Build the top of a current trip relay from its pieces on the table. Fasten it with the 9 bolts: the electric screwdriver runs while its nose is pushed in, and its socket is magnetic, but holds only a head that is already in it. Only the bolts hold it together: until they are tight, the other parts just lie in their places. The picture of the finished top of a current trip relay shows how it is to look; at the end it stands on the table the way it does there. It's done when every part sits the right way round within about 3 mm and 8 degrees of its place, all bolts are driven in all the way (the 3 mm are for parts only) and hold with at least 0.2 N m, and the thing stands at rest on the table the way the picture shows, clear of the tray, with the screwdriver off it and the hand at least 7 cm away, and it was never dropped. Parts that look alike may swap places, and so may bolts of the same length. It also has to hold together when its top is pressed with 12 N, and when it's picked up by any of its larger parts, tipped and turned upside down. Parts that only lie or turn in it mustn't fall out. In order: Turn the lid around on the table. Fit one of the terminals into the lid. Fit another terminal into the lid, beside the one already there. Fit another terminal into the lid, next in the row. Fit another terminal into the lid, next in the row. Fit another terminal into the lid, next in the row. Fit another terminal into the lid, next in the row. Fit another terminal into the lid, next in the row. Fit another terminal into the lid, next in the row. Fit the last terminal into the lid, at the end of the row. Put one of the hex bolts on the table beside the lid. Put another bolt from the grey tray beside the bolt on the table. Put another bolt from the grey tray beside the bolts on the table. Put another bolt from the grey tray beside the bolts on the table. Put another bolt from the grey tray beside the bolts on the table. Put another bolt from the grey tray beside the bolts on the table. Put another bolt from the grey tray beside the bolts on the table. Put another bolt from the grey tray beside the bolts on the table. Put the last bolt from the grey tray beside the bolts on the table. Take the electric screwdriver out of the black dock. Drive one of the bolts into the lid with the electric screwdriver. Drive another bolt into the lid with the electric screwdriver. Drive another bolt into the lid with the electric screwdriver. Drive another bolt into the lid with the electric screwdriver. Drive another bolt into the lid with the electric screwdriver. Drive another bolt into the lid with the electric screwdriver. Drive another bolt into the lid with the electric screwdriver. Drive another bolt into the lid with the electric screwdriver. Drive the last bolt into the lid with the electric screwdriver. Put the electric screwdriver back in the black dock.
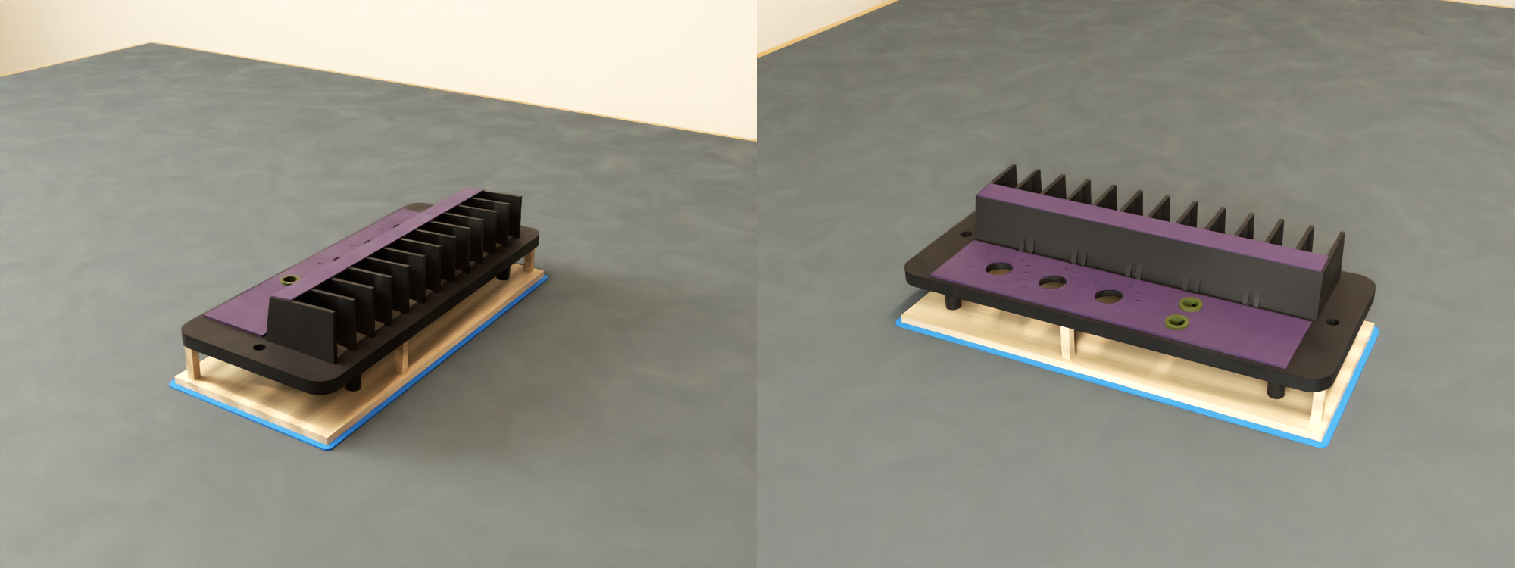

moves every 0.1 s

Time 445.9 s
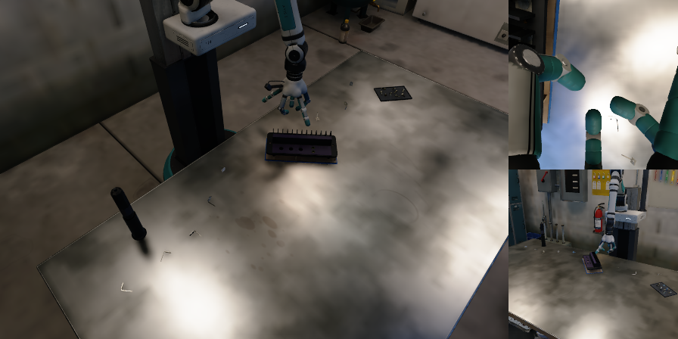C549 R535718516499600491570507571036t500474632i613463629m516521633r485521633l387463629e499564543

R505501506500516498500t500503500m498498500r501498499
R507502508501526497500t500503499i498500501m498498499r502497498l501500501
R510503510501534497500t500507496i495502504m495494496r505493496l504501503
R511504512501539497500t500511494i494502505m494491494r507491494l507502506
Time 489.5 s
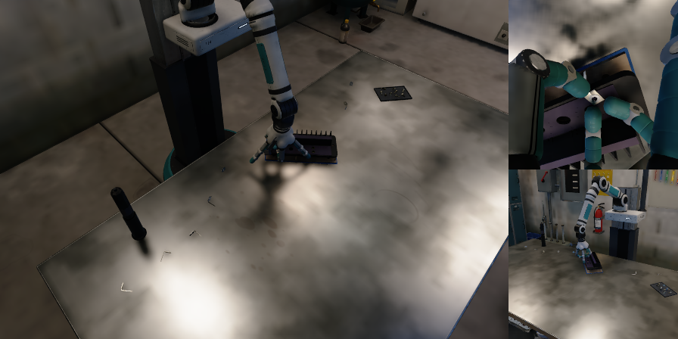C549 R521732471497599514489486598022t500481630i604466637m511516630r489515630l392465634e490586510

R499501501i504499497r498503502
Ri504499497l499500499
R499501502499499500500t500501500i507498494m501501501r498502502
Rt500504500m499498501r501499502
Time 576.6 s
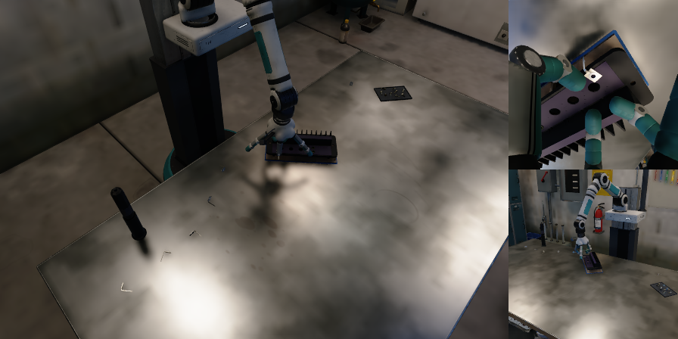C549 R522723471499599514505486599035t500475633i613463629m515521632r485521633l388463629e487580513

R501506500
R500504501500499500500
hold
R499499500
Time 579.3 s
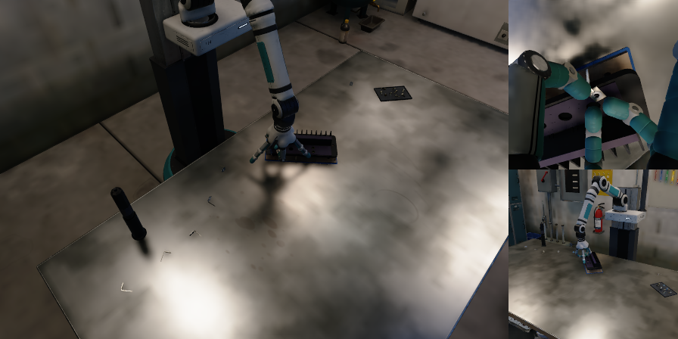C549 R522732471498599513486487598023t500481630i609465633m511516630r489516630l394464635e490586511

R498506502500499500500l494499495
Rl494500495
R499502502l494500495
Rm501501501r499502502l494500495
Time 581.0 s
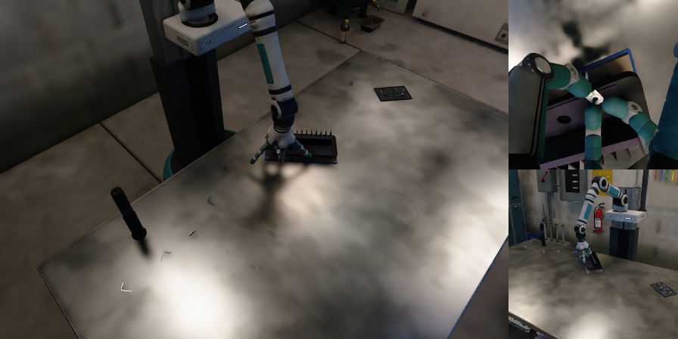C549 R522732471498599513486487598018t500483632i605466635m511514632r490513632l391463633e490586510

R499502501502500501500
R499502501504500501500i498501501r502498499
R499502500505499501500
R499502500506499501500
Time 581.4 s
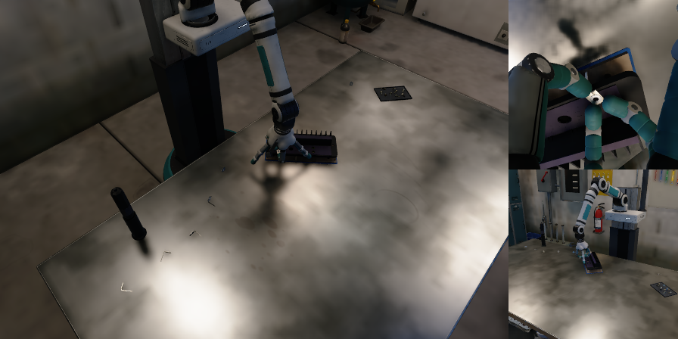C549 R522732471497598519486481597018t500484632i602467637m511514632r490514632l392463633e490588509

R499503501505500501500
hold
R498502502t500503499
R498501502
hold
R499499501
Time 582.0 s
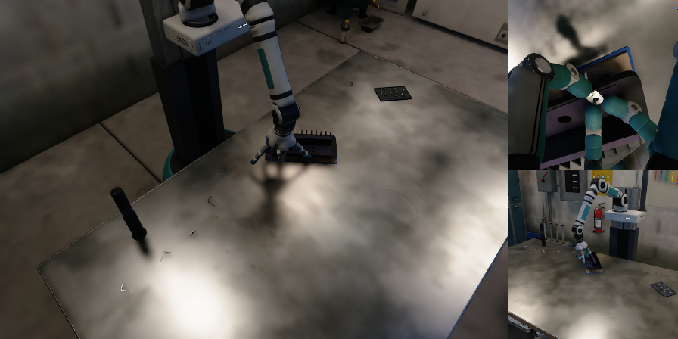C549 R522732471496598522487478597018t500484632i603467637m511514632r490514632l392464634e490590508

Rr502497498
hold
R499499501500499500500
hold
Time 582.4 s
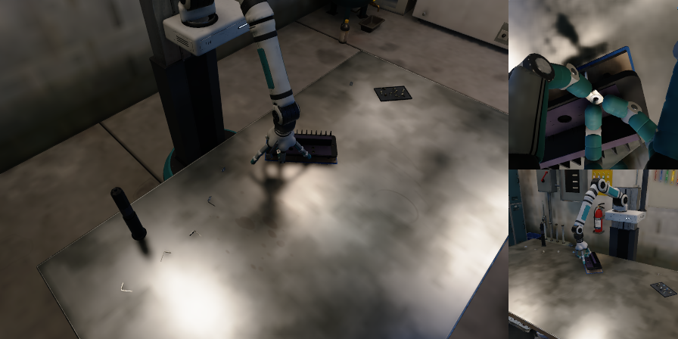C549 R522732471496597522487478597018t500484633i603467637m510514632r490514632l392464634e490590509

hold
hold
hold
R499500501
hold
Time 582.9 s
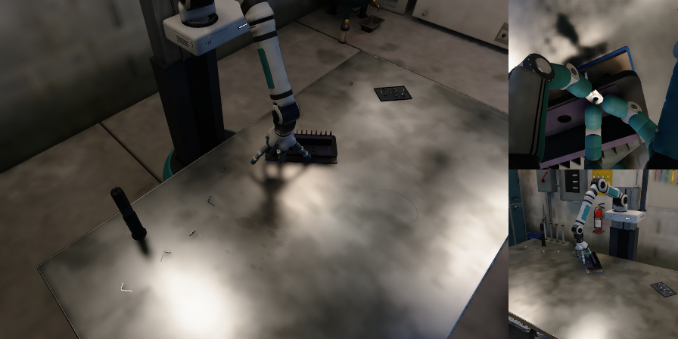C549 R522732471496597522487478597018t500484633i603467637m510514632r490513632l392463634e490590509

hold
hold
Rm497497498
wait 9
Rr503498498
hold
hold
hold
hold
hold
hold
Rm497496497
hold
hold
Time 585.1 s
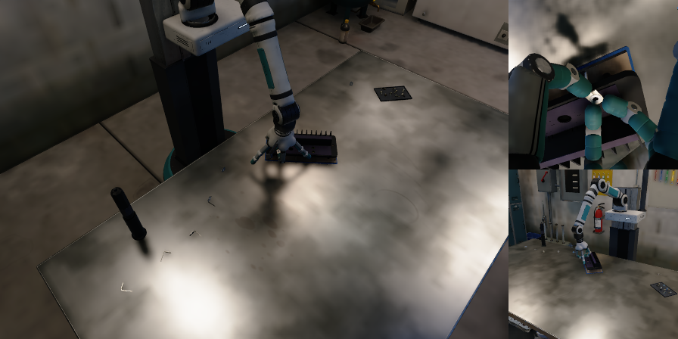C549 R522732471496597522487478597018t500484633i603467637m510514632r490513632l392463634e490590509

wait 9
R499499501
R498497501
R498493500
R500487498t500503498
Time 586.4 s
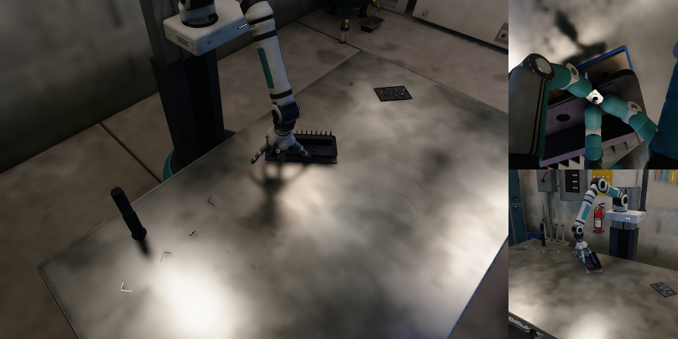C549 R521731471496597522487478597017t500484633i603467637m510514632r490513632l393463634e489589509

R502480498
R505475499
R509472503497501500500
R516473509491503500500
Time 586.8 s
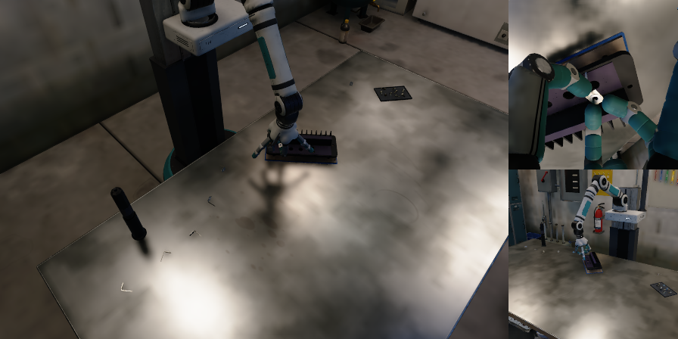C549 R523723470496598521486478597017t500484633i603467637m510514632r490513632l393465634e488582512

R524476514487505500500
R532482516486506500500
R537489516487505500500
R540494514487505500500
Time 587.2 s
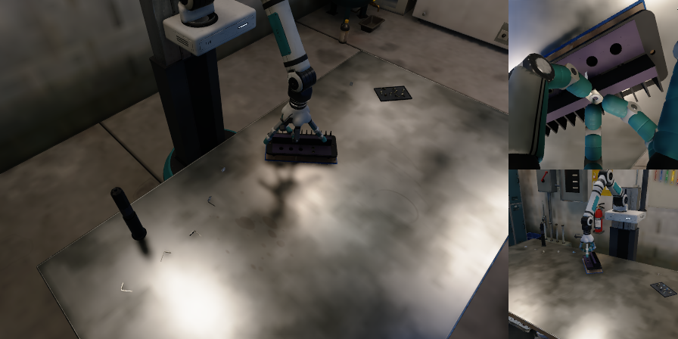C549 R536714477497600501494499600017t500484633i603467637m510514632r490513632l393465634e493573524

R540496514487505499500
R539497517487505499500m497497497
R534499521487505499500
R526504526488505499500
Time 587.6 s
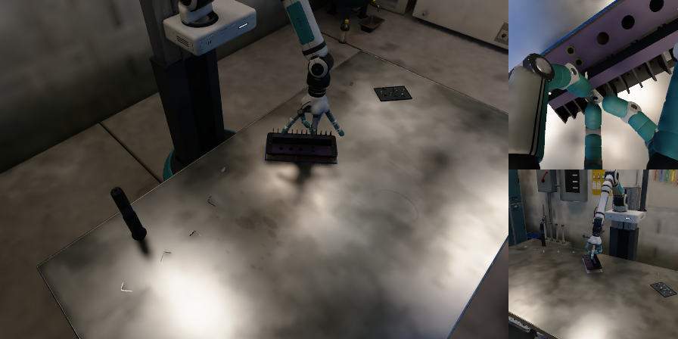C549 R553713483497598482502518598017t500484633i603467637m510514632r490513632l393465634e502573533

R516509528489505499500
R507513526491504499500
R502515520494502500500
R499516510497501500500
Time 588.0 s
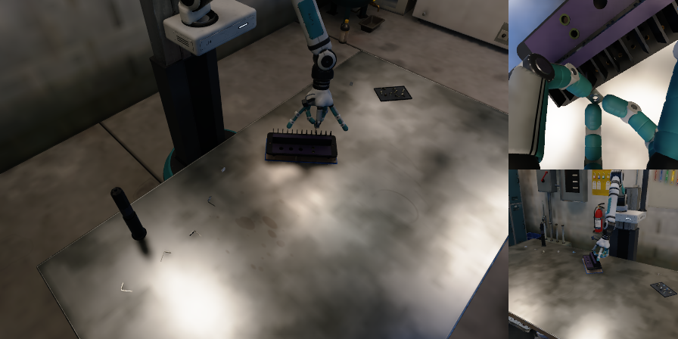C549 R558719494497595470507531595017t500484633i603467637m510514632r490513632l393465634e508575541

R498513502
R498509499
R498504499
R499501499
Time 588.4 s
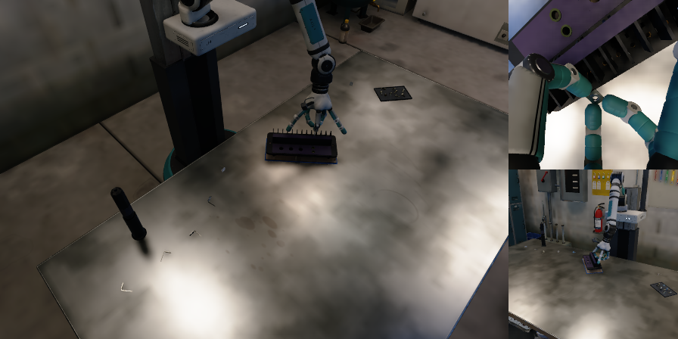C549 R557723494497595469507531595017t500484633i603467637m510514632r490513632l393465634e510578540

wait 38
Rr503498498
hold
hold
hold
R498499499
R497499498m497498498
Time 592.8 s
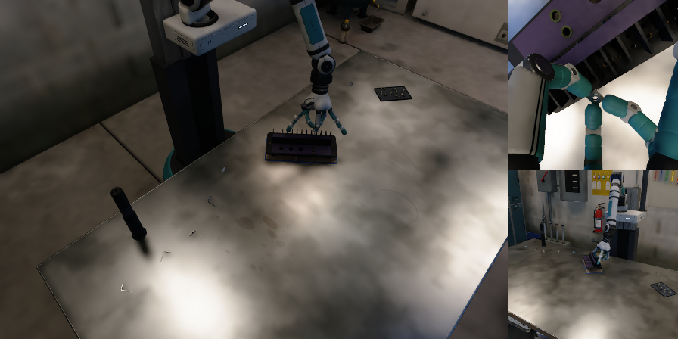C549 R557723494497595469507531595017t500484633i603467637m510514632r490513632l393465634e510578540

R496500497
R497502497
R498504498
R499504498
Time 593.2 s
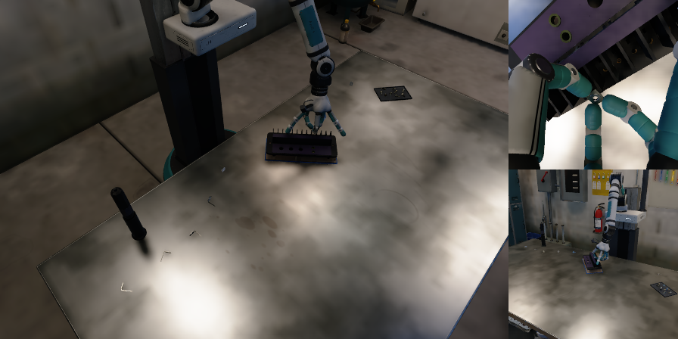C549 R557724493497595469507531595017t500484633i603467637m510514632r490513632l393465634e510579539

R499504499
R498503499
R498502499
R499502499
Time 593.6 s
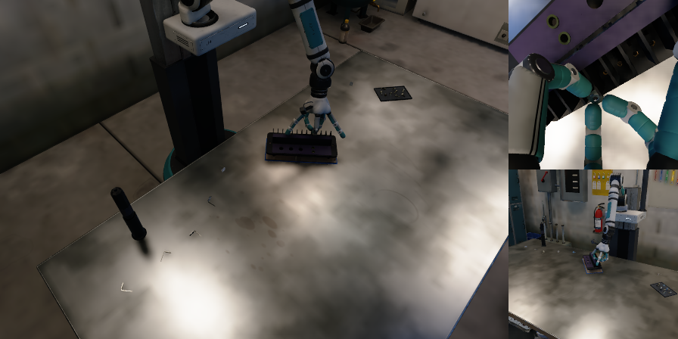C549 R557726492497595469507531595017t500484633i603467637m510514632r490513632l393465634e511580538

hold
hold
R499500500
hold
hold
R499500500
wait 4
R498500501i499501502
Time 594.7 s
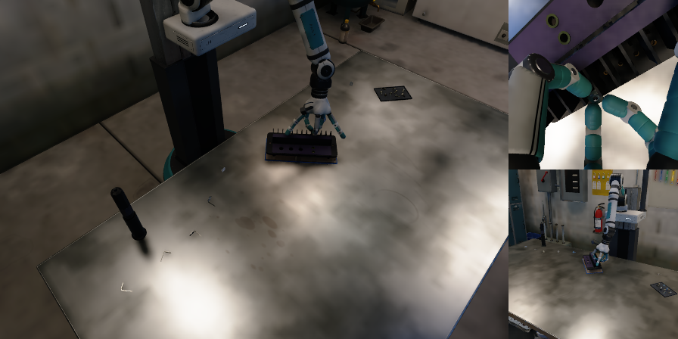C549 R557727492496595469507532595017t500484633i604466636m510514632r490513632l393465634e511581538

Ri498501502l501501501
R498500501i497502503
R498501501500501499500r504498498l502501501
R498501501500504499500i496502503
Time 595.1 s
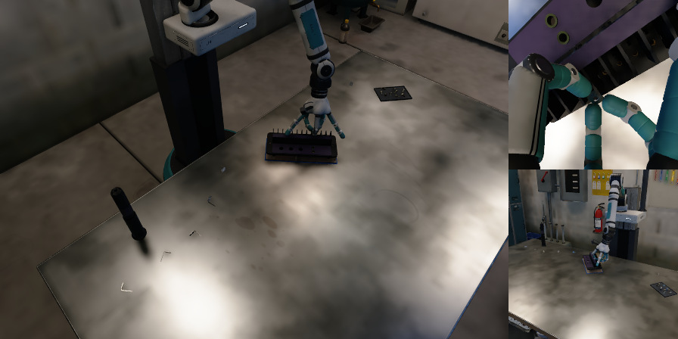C549 R557727492496595468507532595017t500484633i604465636m510514632r490513632l394466636e511581539

R498501501500506499500l501500501
R498501501501506499500t500503497m498497498r501497498
R498501501501505499500t500504497i495504504m497497498r502497498l499499499
Ri494504504l501500500
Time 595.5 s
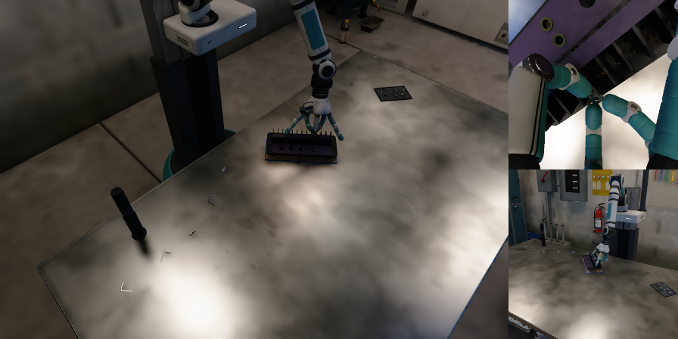C549 R557727492493595469514532594017t500484632i603464637m511514633r491514632l397467638e512582539

R498501501500499498500m497497497l502501501
R498501500500495498500l501501501
R498501500500493499500
R499501499500492499500l498499498
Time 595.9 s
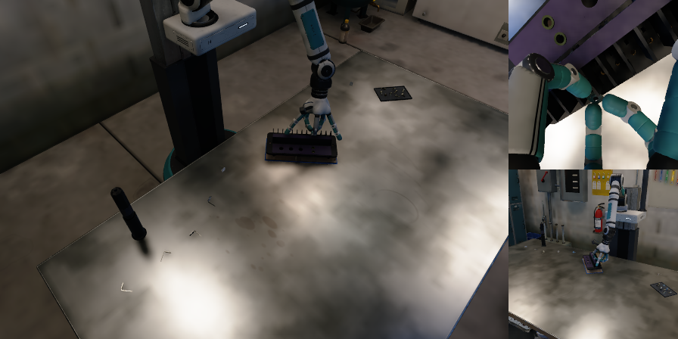C549 R556727493495595468509532594017t500484632i604467636m510514633r490514633l402468641e512581539

R499501499501492498500l499499499
R499501498501492498500i493500504
R499501498501493498500l503501502
Rl503501502
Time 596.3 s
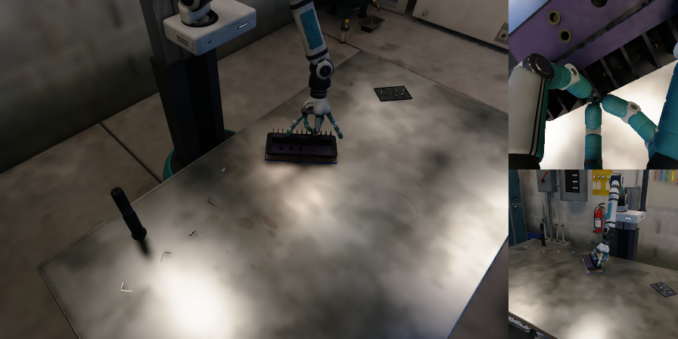C549 R557727492497595468500532595017t500484632i604467636m510514633r490514633l401468640e511581538

R499500499501500498500
R499501500500504498500
R499501500500506498500
R499501501500506498500i494503504
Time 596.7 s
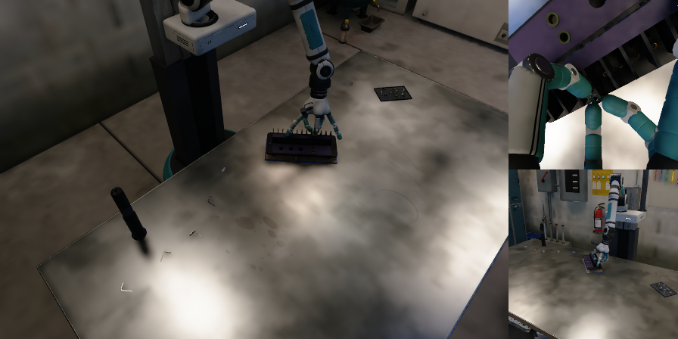C549 R557727492496595468504532595017t500484632i603464636m510514633r490514633l403468642e512581538

R499501501501504498500
hold
hold
hold
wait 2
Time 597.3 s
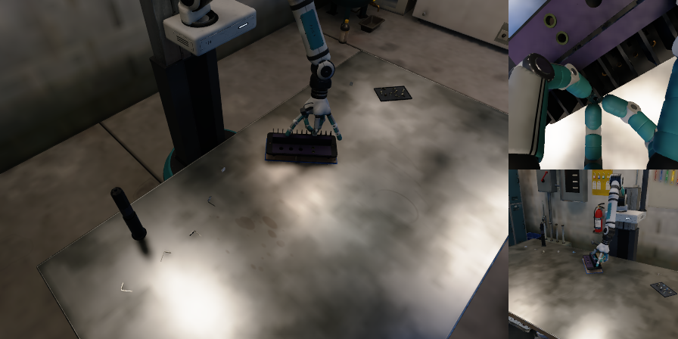C549 R557727492496595469506532595017t500484632i602462636m510514633r490514633l403468642e512582538

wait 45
R499500500
R499500500500501498500
hold
hold
R499501501500504498500
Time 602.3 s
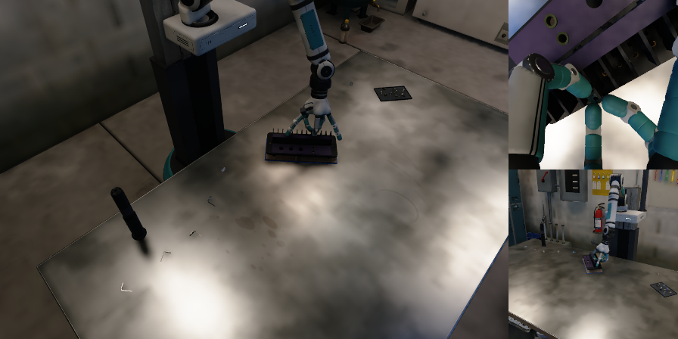C549 R557727492496595468506532595017t500484632i602463636m510514633r490514633l403468642e512582538

R499501502500507498500
R498501503501508498500i495506504
R498501502501508498500
R497502502500506498500
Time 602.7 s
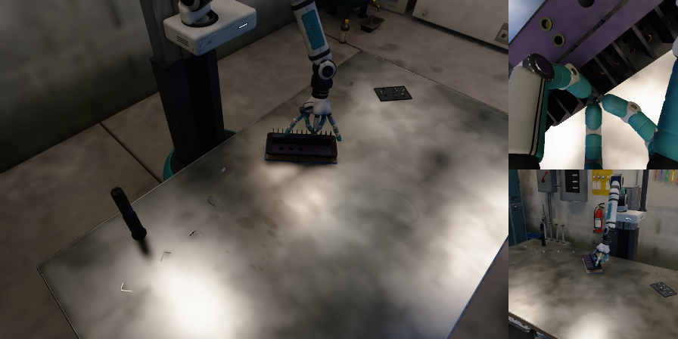C549 R557727493494595469514532594017t500484632i602463636m510514633r491514633l403468642e512582539

R497501501500503498500
R498501501501497498500
R498501500501493498500
R498501499501491498500
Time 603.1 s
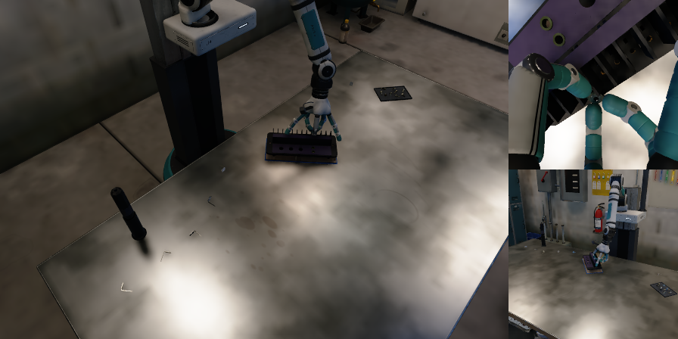C549 R557727493494595469513532594017t500484632i602464636m510514633r491514633l403468642e512582539

R499501498501490498500i495503504
R500502498501489498500
R500502498500490498500
R499501498500493497500
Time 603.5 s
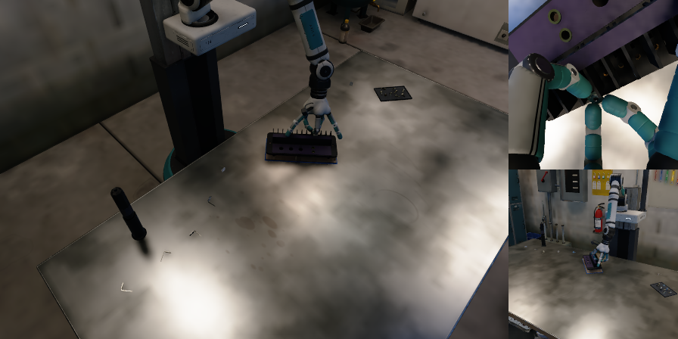C549 R557728492498595468499532595017t500484632i604466636m510514633r490514633l403468642e511581538

R500500499501497497500
R500500500501503498500
R499500500501507498500
R499501501500508498500
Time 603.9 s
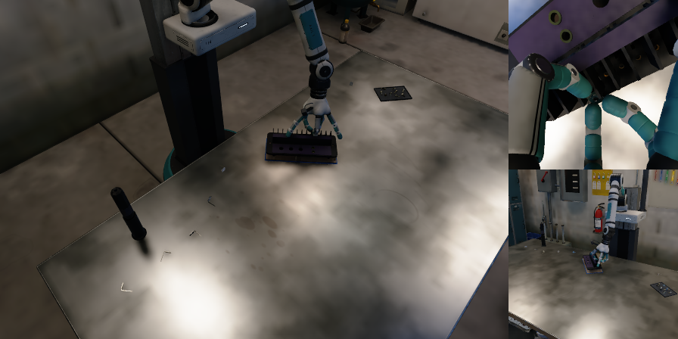C549 R557727492497595468502532595017t500484632i603464636m510514632r490514633l403468642e511581538

R498500501500507498500
Ri495506504
hold
hold
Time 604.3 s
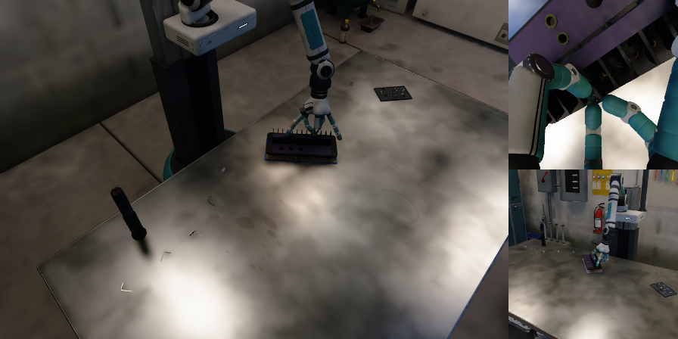C549 R557727492496595468507532595017t500484632i602462636m510514632r490513633l403468642e512581538

Ri495506504
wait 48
R498501500
hold
R499502501
R499502501501503498500
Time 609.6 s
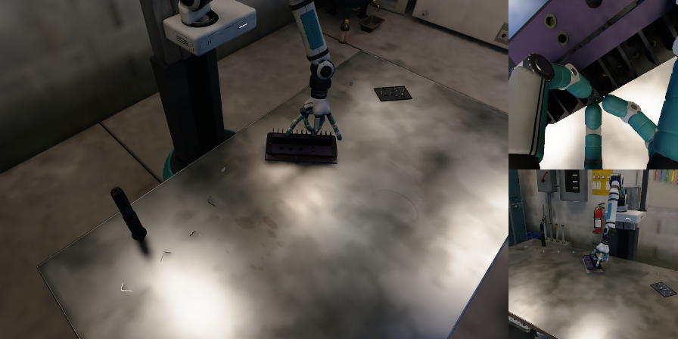C549 R557728492496595468507532595017t500484632i602462636m510514633r490513633l403468642e512581538

R499502502501507498500i496506504
R498502502500509498500
R498502503500509498500
hold
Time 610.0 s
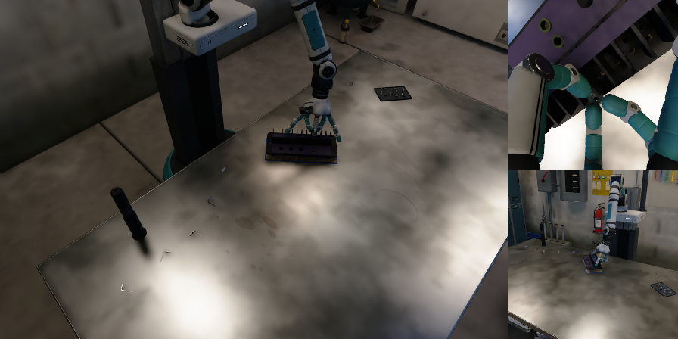C549 R557728492493595468516532593017t500484632i603462636m510514633r491514633l403468642e512582539

R498502502501502498500
R499502501501497498500
R499502500501493498500
R499501499501491498500i495505504
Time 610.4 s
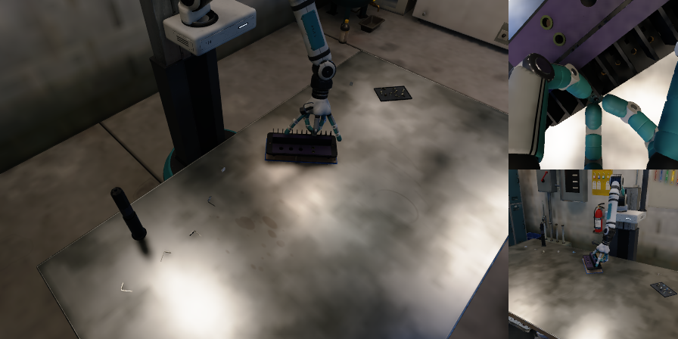C549 R557728493494595468510532594017t500484632i605466635m510514633r490514633l403468642e512582539

R499501499501490498500
R499501498501489498500
R499502497501489497500
Ri493500504
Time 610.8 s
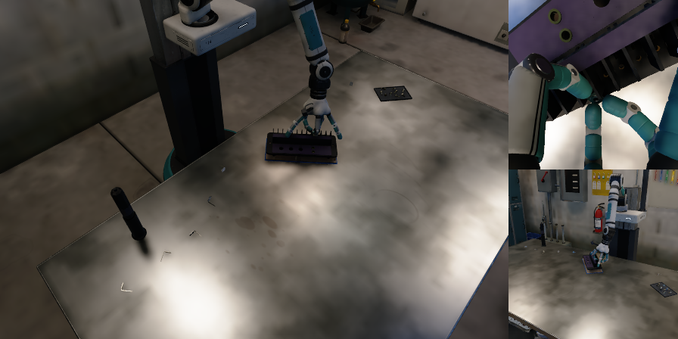C549 R557728492498595468497532595017t500485632i606466634m510514633r490514633l403468642e512582538

R500501499
R500501500500503498500
R500501500500507498500i494502504
R500501500501508498500
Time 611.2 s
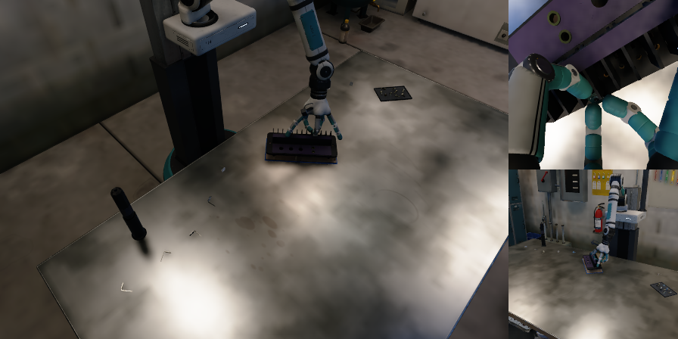C549 R557728492497595468503532595017t500485632i604463634m510514633r490514633l403468642e512582538

R499500501501507498500
hold
hold
hold
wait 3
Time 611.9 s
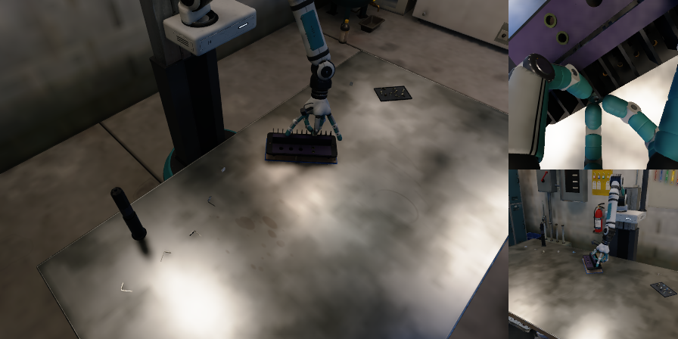C549 R557728492496595468507532595017t500484632i604462635m510514633r490514633l403468642e512582538

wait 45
Ri498504502
R498501499499501498500t500501499i500503501m499498498r501498498l496499497
R498500497497500499500t500498500i502502500m500500499r499501499l492497494
R498498497492500500500t500496501i507501496m501501500r498502500l485495488
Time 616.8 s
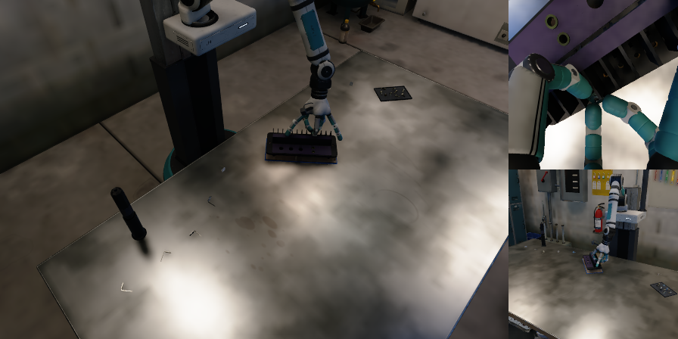C549 R557728492495594466506534594017t500484632i605463634m510514632r490514632l401468640e512582539

R499496498488501500500t500496501i506501497m501502500l487496489
R500496500486500500500t500496502i505500496m502502501r498502501
R499498500486500500500t500498500i504500497m502502500r499502500
R498498498490500500500t500496500m503504500r498504500l498499498
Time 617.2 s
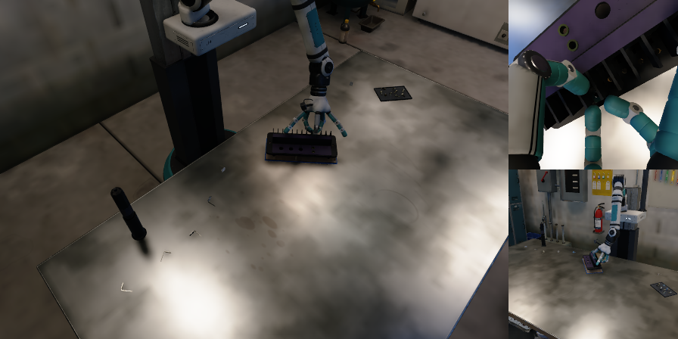C549 R557727491495587452506549587023t500480633i611464631m511516633r488516633l389464630e515583543

R498497496t500499500m501501500r499502500
R498496495t500496500m502503500r497504500
R498496495499500500500t500494500m503505500r496505500
Rm504504500
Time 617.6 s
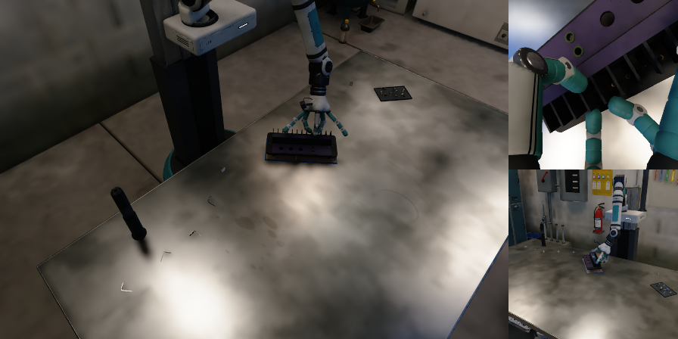C549 R556726489495584446506554584034t500476633i613464629m514521633r485521633l387463629e515583543

Rm503503500r497503500
R499499500r499501500
R499496502t500503500m499498500r501498500
R501490504t500503499i499500501m499498499r501498499l500500501
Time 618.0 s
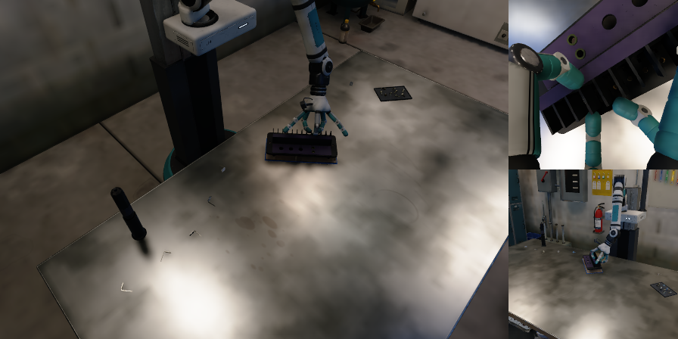C549 R556725489495584446506555584041t500472633i613464629m517524633r483523633l387463629e515583543

R503486505502500500500t500508496i496501503m496494496r504494496l502501502
R506486505509500499500t500512493i494502505m493491494r507491494l505502505
R509487505515500499500t500512493i494502505m493491494r507491494l506502505
R511487504518500498500t500506497i494502505m495494497r504494497l506502505
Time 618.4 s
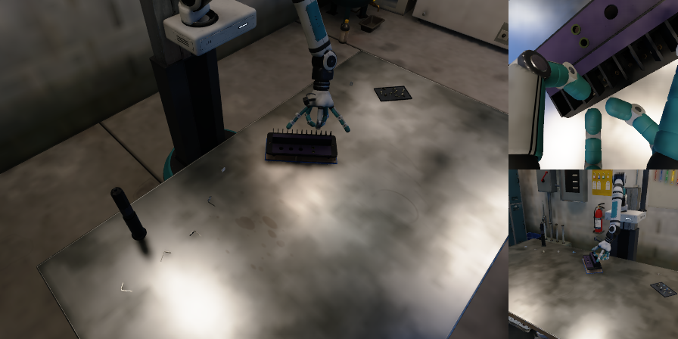C549 R559720491495589455507545589019t500484627i608465633m511515628r489515628l391464632e512578543

R512488504518500498500t500491506i505498496m503505505r497505505l496499497
R512490504516500498500i506498495
R508493503510500498500
R502497502504500499500
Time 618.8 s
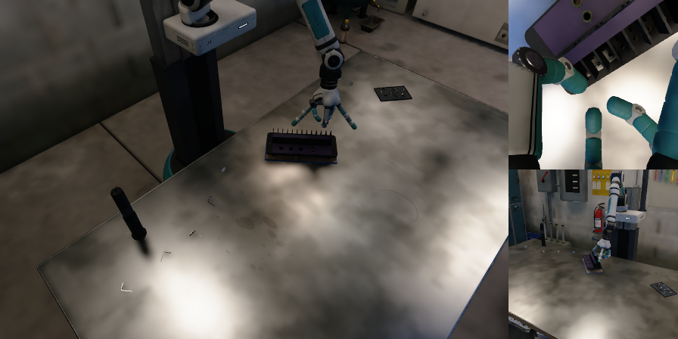C549 R564716494497597475507525597031t500476632i612464630m513519632r487519632l388464630e509576540

Rm501501500r499501500
hold
hold
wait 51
R498499500
